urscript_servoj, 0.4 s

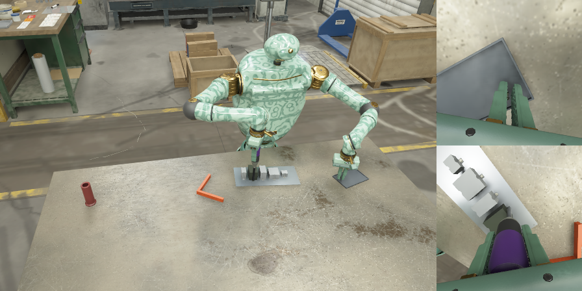R joints 106 48 -89 117 -124 112 -24, 464 -194 160, 1 0 -100, 83 -55 0, 37. L joints 78 44 -77 97 -141 105 173, 525 234 15, 0 0 -100, -43 -90 0, 8. Torso joints 228. Base. Camera 1588 -602 1090, -79 17 -59, 20 98 1
servoj([1.8423, 0.8329, -1.5469, 2.0337, -2.1590, 1.9552, -0.4187]) # right
rq_move(170) # right
servoj([1.3589, 0.7762, -1.3495, 1.6947, -2.4664, 1.8351, 3.0116]) # left
rq_move(236) # left
set_torso([0.228])
set_base([0.000, 0.000, 0.0000])

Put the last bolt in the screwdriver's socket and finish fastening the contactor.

servoj([1.8331, 0.8342, -1.5489, 2.0336, -2.1607, 1.9476, -0.4158]) # right
rq_move(208) # right
servoj([1.3593, 0.7760, -1.3502, 1.6938, -2.4661, 1.8355, 3.0112]) # left
rq_move(234) # left
set_base([0.000, 0.000, 0.0001])
